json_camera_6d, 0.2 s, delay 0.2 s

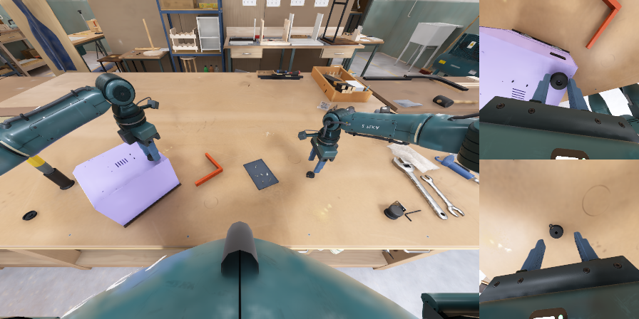R 307 19 657, 0 69 72, -1 -72 69, 57. L -286 -17 520, 1 70 72, 85 38 -37, 34. Base. Head 0 46. Camera 549, 0 -69 -72
{"right": {"position": [0.307, 0.019, 0.657], "rotation": [-1.000, 0.004, -0.005, -0.006, -0.720, 0.693], "gripper": 0.057}, "left": {"position": [-0.286, -0.017, 0.520], "rotation": [0.529, -0.612, 0.589, 0.849, 0.376, -0.371], "gripper": 0.034}, "base": [0.000, 0.000, 0.000], "head": [0.001, 0.803]}

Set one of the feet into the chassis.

{"right": {"position": [0.307, 0.019, 0.656], "rotation": [-1.000, 0.004, -0.005, -0.006, -0.720, 0.694], "gripper": 0.057}, "left": {"position": [-0.284, -0.008, 0.528], "rotation": [0.528, -0.613, 0.587, 0.849, 0.376, -0.371], "gripper": 0.030}, "base": [0.000, 0.000, 0.000], "head": [0.002, 0.801]}
